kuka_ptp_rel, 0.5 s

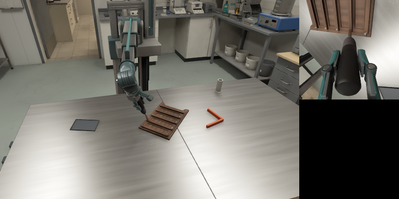R joints 11 87 176 176 15 -110 -55, 771 -83 178, -34 31 -89, 65 -61 -46, 31. Torso joints 689. Base. Camera 1616 -243 773, -81 20 -55, 24 97 0

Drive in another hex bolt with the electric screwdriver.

PTP_REL {A1 -1.61, A2 2.44, A3 -17.3, A4 -17.3, A5 -3.81, A6 4.05, A7 0.84}
GRIP(0.0)
